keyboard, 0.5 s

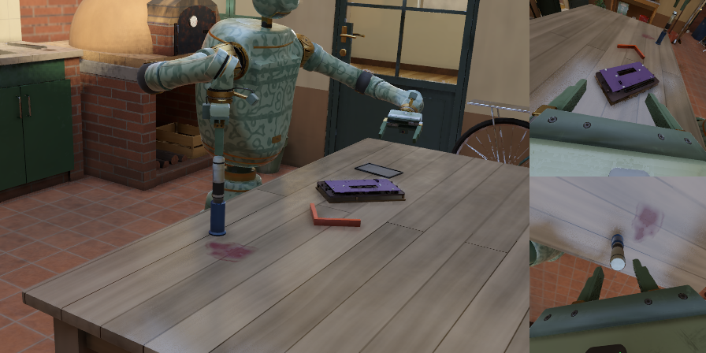R -98 454 1649, 0 100 -1, 4 -1 -100, 52. L 477 532 2173, -37 41 -84, -92 0 40, 105. Base. Camera 692, 1 30 95, 100 -5 0

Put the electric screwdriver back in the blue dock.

R> r11
